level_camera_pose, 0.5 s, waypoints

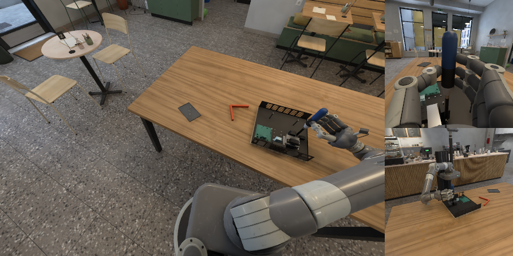R 624 599 444, -74 -15 66, 67 1 75, 25, tips 0 -26 176, 30 22 177, 0 23 177, -30 23 178. Base. Head 12 56. Camera 787, 0 83 56, 100 0 0
R656650361426485566567501575025t500500500i500500500m500500500r500500500 B500500500 E500500

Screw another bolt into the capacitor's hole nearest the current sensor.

R656652361426485566567501575011t500524491i500489497m500485495r500487495
